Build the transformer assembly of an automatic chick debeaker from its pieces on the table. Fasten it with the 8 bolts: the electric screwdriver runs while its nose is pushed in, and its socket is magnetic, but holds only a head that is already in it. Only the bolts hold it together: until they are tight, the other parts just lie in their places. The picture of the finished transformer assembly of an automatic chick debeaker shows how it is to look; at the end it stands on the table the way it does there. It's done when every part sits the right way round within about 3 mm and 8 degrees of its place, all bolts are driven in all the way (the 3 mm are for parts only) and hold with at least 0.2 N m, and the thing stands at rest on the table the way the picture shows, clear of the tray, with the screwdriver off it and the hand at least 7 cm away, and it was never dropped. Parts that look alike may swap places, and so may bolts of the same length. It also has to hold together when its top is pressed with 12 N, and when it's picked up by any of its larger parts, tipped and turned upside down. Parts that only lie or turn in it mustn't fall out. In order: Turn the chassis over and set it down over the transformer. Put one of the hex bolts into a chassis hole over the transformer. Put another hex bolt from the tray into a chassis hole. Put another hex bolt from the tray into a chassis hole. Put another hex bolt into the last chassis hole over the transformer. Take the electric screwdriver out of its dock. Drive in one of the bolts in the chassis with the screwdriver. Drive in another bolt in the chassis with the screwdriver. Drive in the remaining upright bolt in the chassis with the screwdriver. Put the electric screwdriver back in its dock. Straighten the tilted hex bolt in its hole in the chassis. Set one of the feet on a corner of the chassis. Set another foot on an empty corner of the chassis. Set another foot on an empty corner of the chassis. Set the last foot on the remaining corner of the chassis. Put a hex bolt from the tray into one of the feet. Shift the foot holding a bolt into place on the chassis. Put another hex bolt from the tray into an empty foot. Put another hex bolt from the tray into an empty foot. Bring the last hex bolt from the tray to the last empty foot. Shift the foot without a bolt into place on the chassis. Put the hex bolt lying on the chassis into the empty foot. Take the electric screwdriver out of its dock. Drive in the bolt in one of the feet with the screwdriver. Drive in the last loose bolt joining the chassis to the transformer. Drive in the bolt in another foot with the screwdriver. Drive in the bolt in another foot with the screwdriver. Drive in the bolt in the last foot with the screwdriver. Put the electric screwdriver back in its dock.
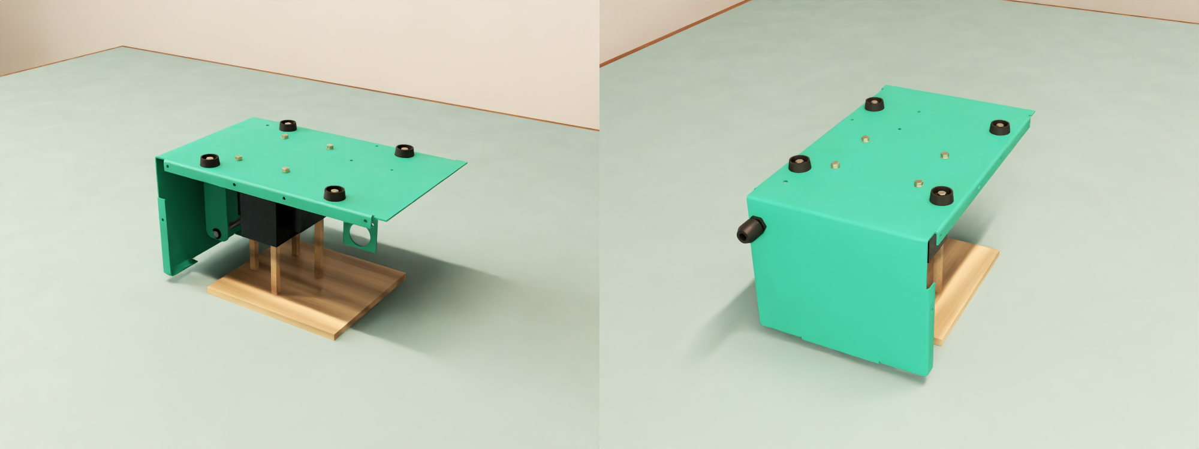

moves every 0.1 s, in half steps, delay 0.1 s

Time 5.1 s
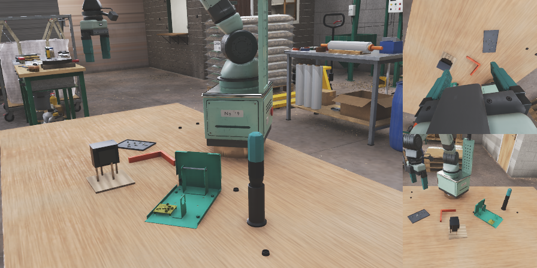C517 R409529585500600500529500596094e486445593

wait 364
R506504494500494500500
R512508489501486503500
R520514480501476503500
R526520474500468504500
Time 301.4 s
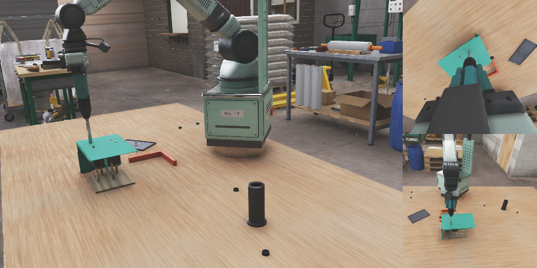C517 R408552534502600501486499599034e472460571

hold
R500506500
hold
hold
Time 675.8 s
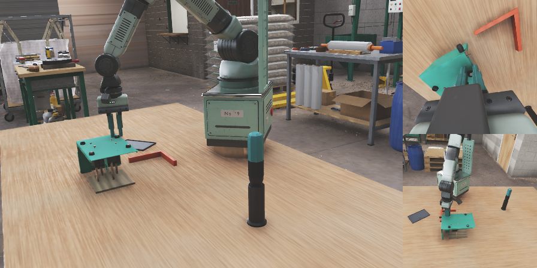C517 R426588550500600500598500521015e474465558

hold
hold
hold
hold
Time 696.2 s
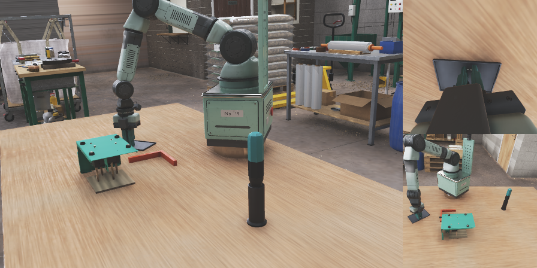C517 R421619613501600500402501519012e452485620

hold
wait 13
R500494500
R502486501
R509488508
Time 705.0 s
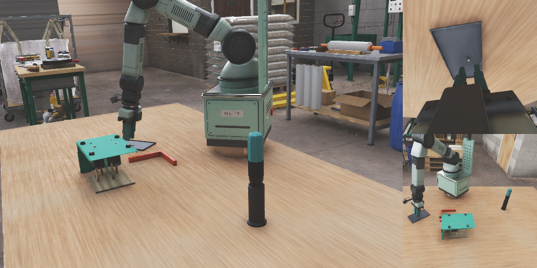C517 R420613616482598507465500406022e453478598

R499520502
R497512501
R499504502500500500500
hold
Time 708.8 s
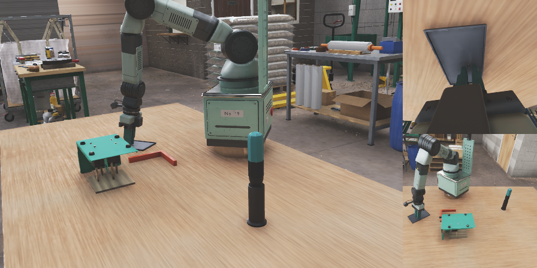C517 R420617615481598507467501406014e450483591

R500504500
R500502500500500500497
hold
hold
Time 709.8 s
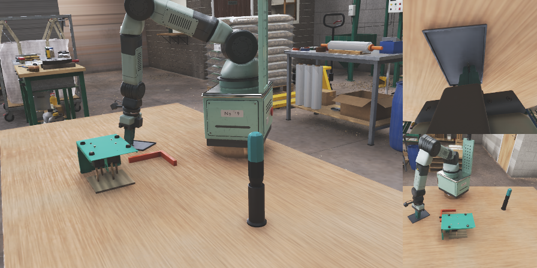C517 R420618615481598507467500406005e450484590

hold
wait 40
R500500500
R500492500
R500480500
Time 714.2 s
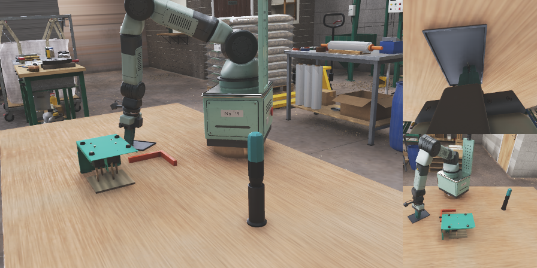C517 R420618615481598507467501406005e450484590

R500464500500502500500
R498448499500506500500
R493438500499516502500
R486434503499528502500
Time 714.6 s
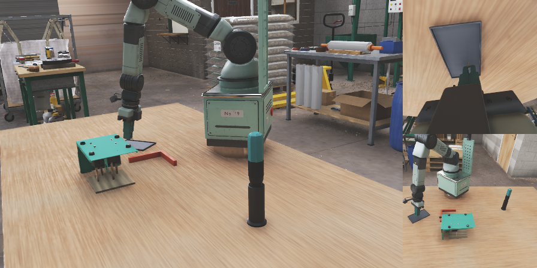C517 R419607615481598509461500408005e457472607

R485442502499534502500
R485454498498536503500
R483462497500536504500
R484468499501536503500
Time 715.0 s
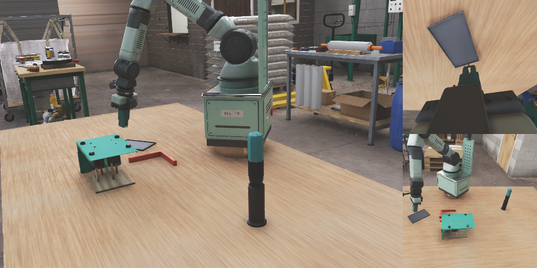C517 R416597615481597512441499420005e463467616

R484472499501536503500
R486474500501536503500
R486476500501538503500
R485476498501538503500
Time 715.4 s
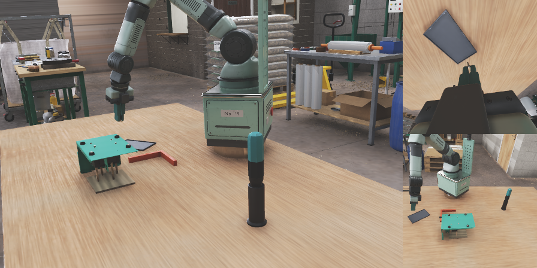C517 R413590615483597518421497439005e465464614

R486478496501536503500
R488478497501536503500
R490480494502538501500
R491482492502536501500
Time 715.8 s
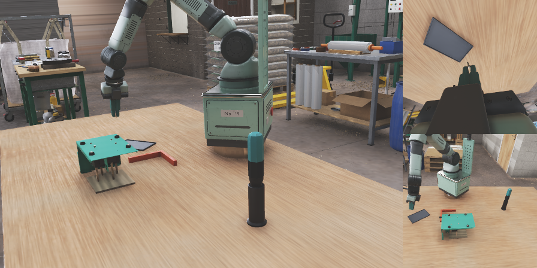C517 R410585614488597523406496467005e465463610

R494484491503536499500
R495484490501538498500
R494484487501538498500
R495484485501536498500
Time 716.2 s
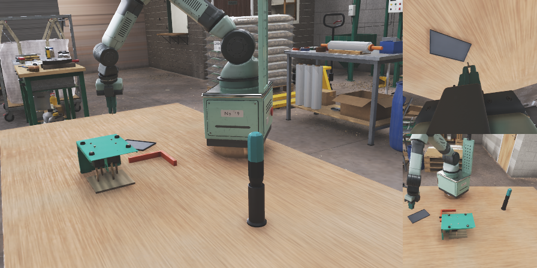C517 R409582612495596526400497492005e464463607

R500486486501536498500
R501488484501536498500
R500488481499538497500
R502490478499538497500
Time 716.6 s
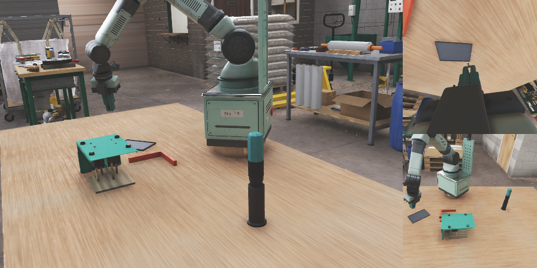C517 R408578608505596527403498523005e463465603

R503492476499536497500
R503492476498536496500
R504492474498538496500
R505492473498536496500
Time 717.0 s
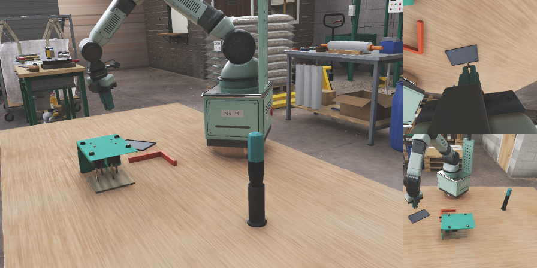C517 R409577604513596524411500546005e462466601

R505494473498536496500
R505494473499536494500
R505496470500538493500
R506496468500536493500
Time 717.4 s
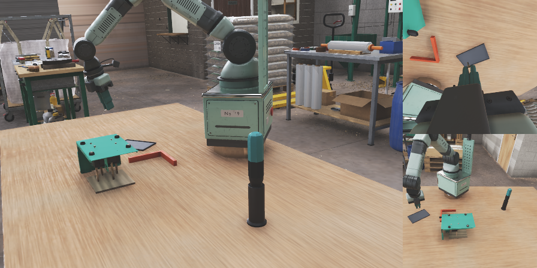C517 R410575597522596518428504569005e460468599

R506498468500536493500
R505498465500536493500
R505500463499536490500
R505500463499534490500
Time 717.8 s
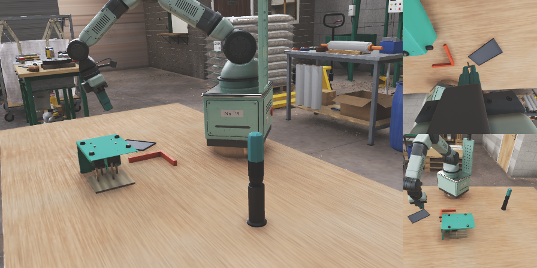C517 R411575589533594510453508588005e457472596

R505500463497534489500
R504502460499534487500
R504504460497534486500
R503504457497534486500
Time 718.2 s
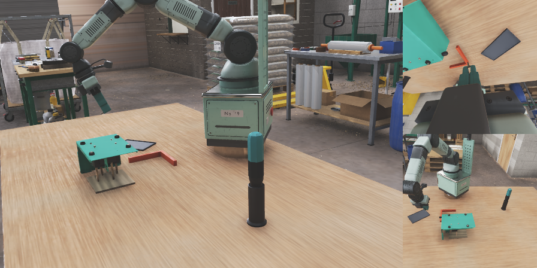C517 R412575580543590498479512597005e454477594

R503502457497534486500
R504504455496534483500
R503504457495532482500
R502504456495532482500
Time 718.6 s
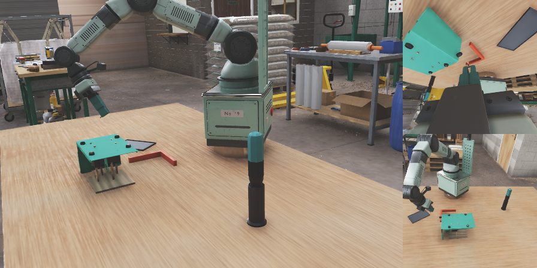C517 R413575571551585486502515599005e451481593

R500504455495532482500
R500502455493532481500
R499500457494532480500
R496498457494530480500
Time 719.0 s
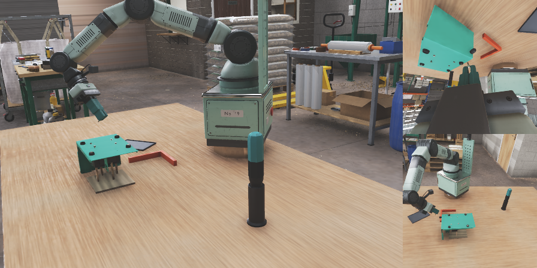C517 R413576562557577469529517594005e448487594

R495496459492528479500
R494496461493528477500
R493494462492528476500
R492492464491526473500
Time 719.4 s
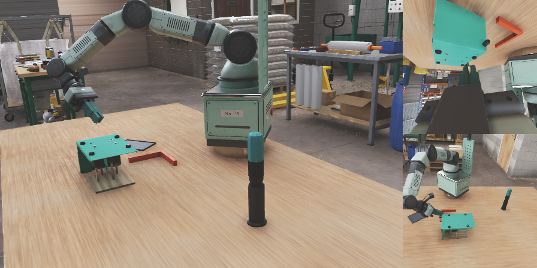C517 R412575552561563451553513584005e445496595

R491490466491524473500
R490488468490524475500
R488488471489522472500
R487486473488520471500
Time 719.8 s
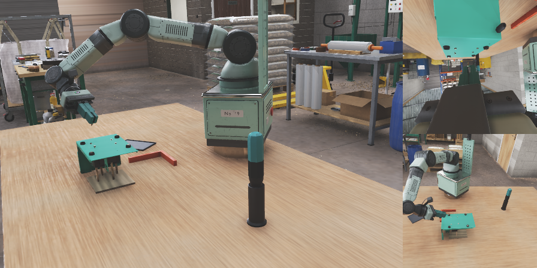C517 R409572545562546436569506572005e442505596

R487488473485520472500
R485490472484520473500
R484496473484520473500
R484500473481520474500
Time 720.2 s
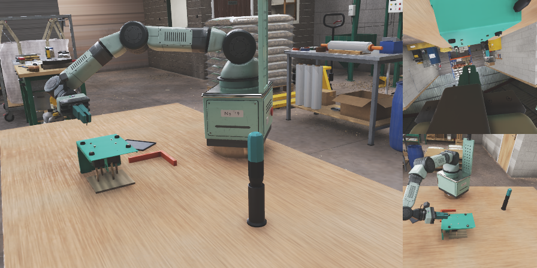C517 R406570539560528425578499562005e441513598

R484516476480518476500
R483532478481516478500
R489542484488512485500
R495542492494506494500
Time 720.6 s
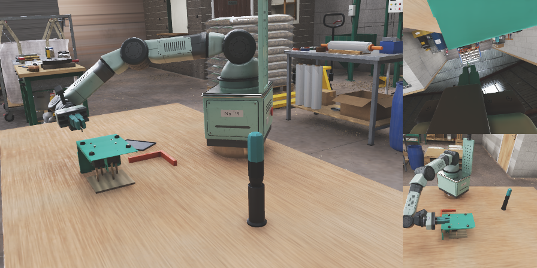C517 R403575534553507416585493553005e440527599

R499536497
R500526500
R500516500
R500506500
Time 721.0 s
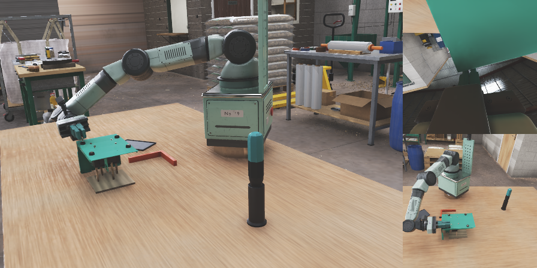C517 R403582534552505415585492551005e441537597

R500502500
hold
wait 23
R500504500502502501500
hold
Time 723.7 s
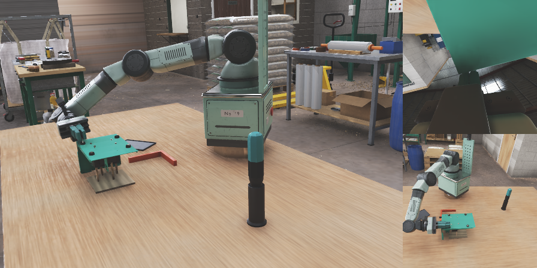C517 R403582534552505415586492551005e441537597

R500504500
R500504500
R502506501
R502506501
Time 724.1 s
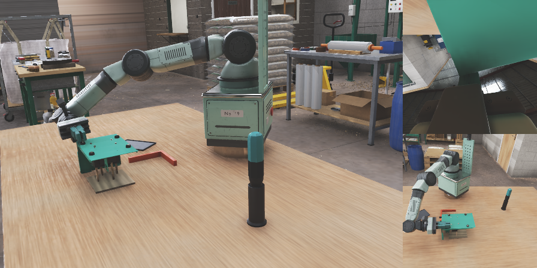C517 R403583534551506414586492551005e441537597

R500506500
hold
hold
hold
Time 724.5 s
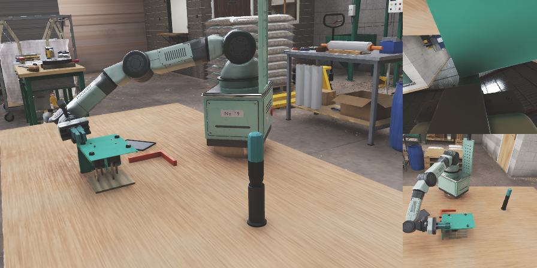C517 R403584534551506414586492551005e441538597

hold
hold
Re501504510
hold
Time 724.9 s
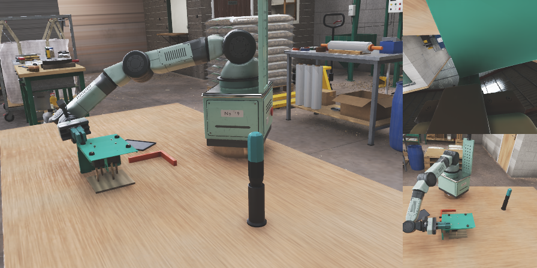C517 R403584534551506414586492551005e441538597

hold
hold
hold
hold
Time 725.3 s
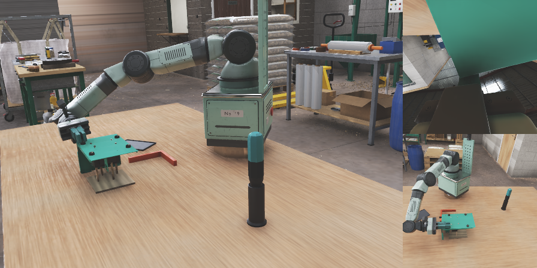C517 R403584534551506414586492551005e441539598

hold
hold
hold
hold
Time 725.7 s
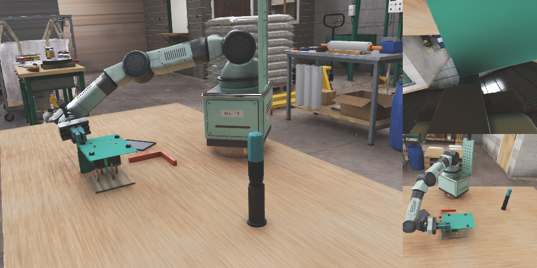C517 R403584534551506414586492551005e441539598

hold
hold
hold
hold
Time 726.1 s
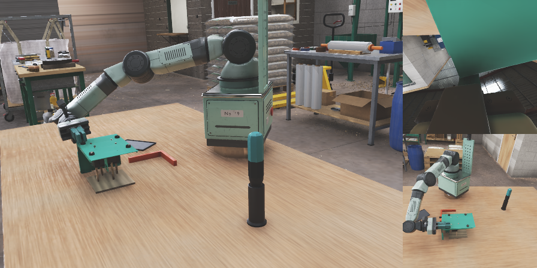C517 R403584534551506414586492551005e441539598

hold
hold
hold
R500502500500500500509
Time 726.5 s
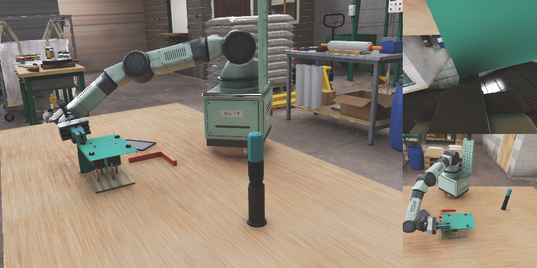C517 R403584534551506414586492551005e441539598

hold
R500500500500500500509
R500500500502500501509
R500500500500500500515
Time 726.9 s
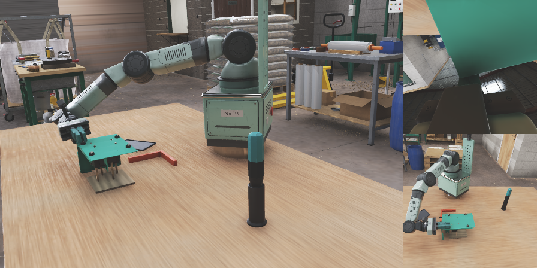C517 R403584534551506414586492551006e441539598

R500500500500500500504
R500500500500500500497
hold
hold
